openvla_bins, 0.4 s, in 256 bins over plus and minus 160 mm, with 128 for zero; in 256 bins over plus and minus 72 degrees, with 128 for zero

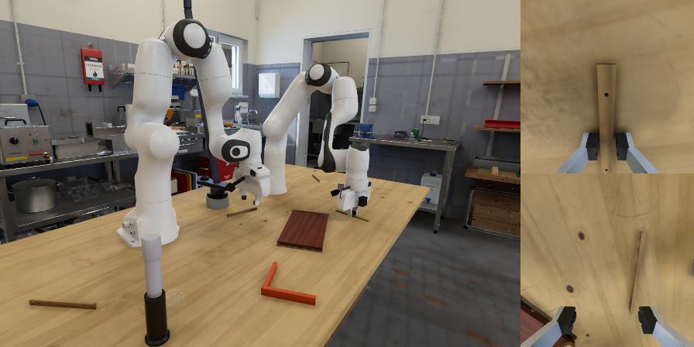R -42 104 1220, -2 97 24, -64 -19 75, 68. L 386 166 1274, -3 97 23, 74 -14 66, 19. Camera 464, 2 -97 -23

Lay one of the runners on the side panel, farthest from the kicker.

128 128 128 128 128 128 216 128 127 127 128 128 128 7
